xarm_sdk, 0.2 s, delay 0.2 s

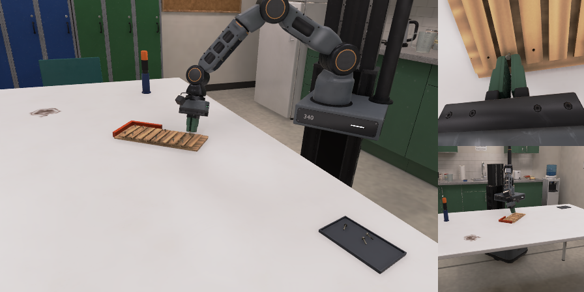R 426 -402 34, 32 7 -94, 22 -97 0, 6. Base. Camera 1357 215 469, -80 -43 -41, -49 87 3
arm.set_servo_cartesian([425.9, -402.5, 33.9, 179.9, -19.4, 13.0])
arm.set_gripper_position(55)
base.move(0.0, 0.0, 0.0)

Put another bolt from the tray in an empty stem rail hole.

arm.set_servo_cartesian([427.4, -403.1, 31.5, 179.9, -19.4, 13.1])
arm.set_gripper_position(0)
